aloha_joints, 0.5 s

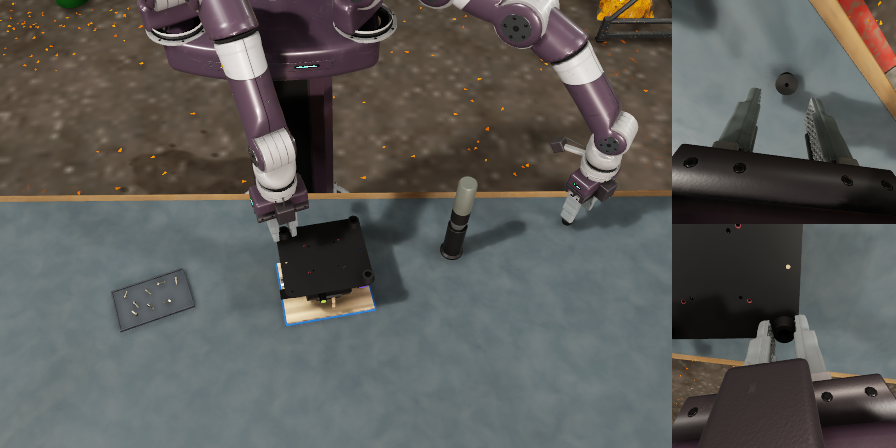R joints -29 45 19 85 0 30 8, 446 24 137, 0 0 -100, 34 -94 0, 23. L joints 57 72 14 50 0 44 -22, 347 631 57, 0 0 -100, -57 82 0, 46. Torso joints 764. Base. Camera 1145 117 1101, -59 1 -81, 2 100 -1
[0.994, 1.258, 0.242, 0.870, -0.001, 0.768, -0.391, 0.49, -0.499, 0.784, 0.339, 1.487, 0.006, 0.529, 0.147, 0.25, 0.764, 0.000, 0.000, 0.000]

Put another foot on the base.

[0.994, 1.259, 0.241, 0.870, -0.001, 0.768, -0.391, 0.49, -0.499, 0.779, 0.356, 1.507, 0.007, 0.497, 0.146, 0.21, 0.764, 0.000, 0.000, 0.000]
